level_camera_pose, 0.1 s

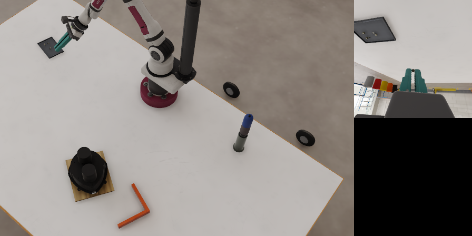R -432 1530 1384, -67 70 -26, 38 2 -93, 6. Camera 1655, 5 83 56, 100 -6 0
R392883596433570474538502407006

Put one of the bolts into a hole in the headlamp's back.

R397878584449577462562502421000
